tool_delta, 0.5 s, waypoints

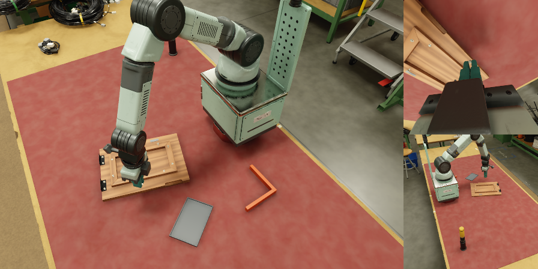R -217 840 523, -6 100 2, -24 0 -97, 6. Camera 1690, -1 76 65, 100 1 0

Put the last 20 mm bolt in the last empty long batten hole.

R427467530500541493494
